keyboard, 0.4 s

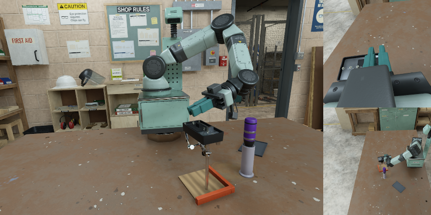R 97 147 539, -88 33 -35, -37 -1 93, 11. Camera 391, -1 24 97, 100 4 0

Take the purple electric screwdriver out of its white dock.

> d66 r9 s1 i10 q4 l22 z49
